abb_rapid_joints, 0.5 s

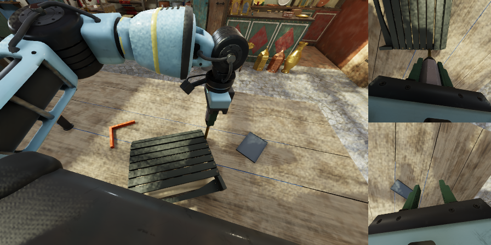R joints 97 74 -49 108 -89 112 -86, 432 -440 257, -1 0 -100, -89 -46 1, 46. L joints 133 13 -98 92 -74 86 2, 481 8 236, 0 0 -100, 96 27 0, 34. Torso joints 402. Base. Head 15 50. Camera 190 20 542, 62 17 -77, 26 -97 0
T_ROB_R: MoveAbsJ [96.5,74.4,-49.3,108.0,-88.5,111.8,-85.7], vmax, fine, tool0;
T_ROB_R: g_MoveTo 46.2;
T_ROB_L: MoveAbsJ [133.0,13.3,-97.8,91.8,-74.5,86.0,2.4], vmax, fine, tool0;
T_ROB_L: g_MoveTo 33.7;
Set_torso [401.8];
Set_base [0.0,0.0,0.0];
Set_head [14.9,50.0];

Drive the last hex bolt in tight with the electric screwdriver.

T_ROB_R: MoveAbsJ [96.6,74.4,-49.3,108.0,-88.5,111.8,-85.7], vmax, fine, tool0;
T_ROB_L: MoveAbsJ [133.8,13.6,-98.5,92.7,-74.3,85.2,14.5], vmax, fine, tool0;
T_ROB_L: g_MoveTo 0.5;
Set_head [14.9,50.1];
